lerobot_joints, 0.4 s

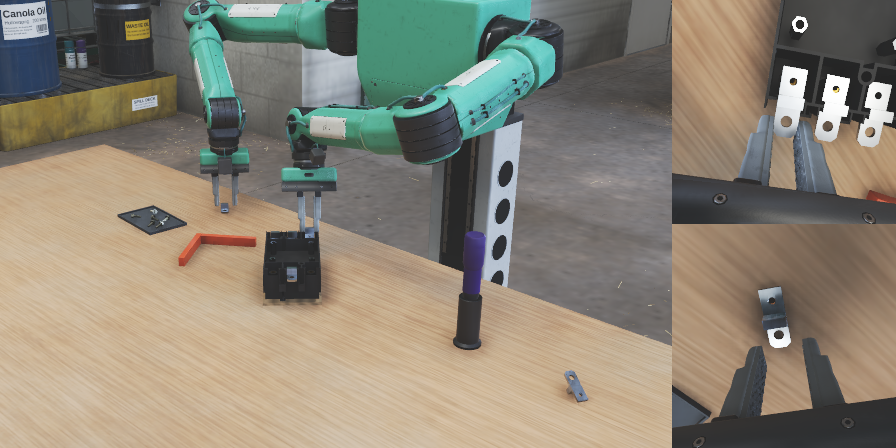R joints 85 75 -116 129 -113 67 8, 381 -354 793, 0 0 -100, -78 63 -1, 30. L joints 80 8 -104 110 67 -95 151, 434 -26 832, 21 22 -95, 71 -70 0, 17. Torso joints 615. Camera 1588 1117 1479, -68 -63 -37, -68 73 1
{"right_j1.pos": 84.5, "right_j2.pos": 75.3, "right_j3.pos": -116.4, "right_j4.pos": 129.4, "right_j5.pos": -113.0, "right_j6.pos": 67.1, "right_j7.pos": 8.3, "right_grip.pos": 27, "left_j1.pos": 80.3, "left_j2.pos": 7.9, "left_j3.pos": -103.6, "left_j4.pos": 110.4, "left_j5.pos": 67.0, "left_j6.pos": -95.3, "left_j7.pos": 150.8, "left_grip.pos": 15, "t1.pos": 614.6}

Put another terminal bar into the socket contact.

{"right_j1.pos": 84.5, "right_j2.pos": 75.3, "right_j3.pos": -116.4, "right_j4.pos": 129.3, "right_j5.pos": -113.0, "right_j6.pos": 67.0, "right_j7.pos": 8.2, "right_grip.pos": 27, "left_j1.pos": 79.7, "left_j2.pos": 7.8, "left_j3.pos": -104.2, "left_j4.pos": 110.2, "left_j5.pos": 66.0, "left_j6.pos": -94.7, "left_j7.pos": 150.8, "left_grip.pos": 0, "t1.pos": 614.6}
